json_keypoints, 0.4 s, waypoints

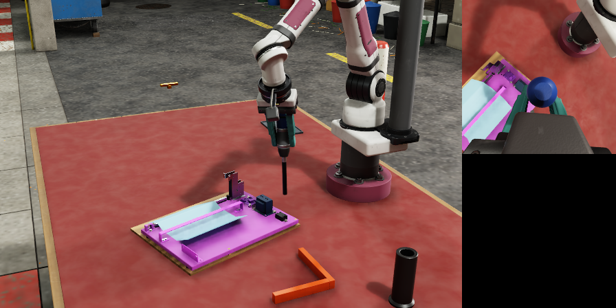R 265 91 970, -28 -29 -92, -81 58 6, 29. Camera 795 1218 1456, -31 -87 -38, -94 34 -2
{"arm": {"points": [298.4, 125.8, 1079.8, 285.3, 76.5, 968.4, 245.2, 105.2, 971.4]}}

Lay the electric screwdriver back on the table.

{"arm": {"points": [274.7, -27.0, 1111.9, 258.5, -20.6, 992.7, 244.8, -6.3, 997.1]}}
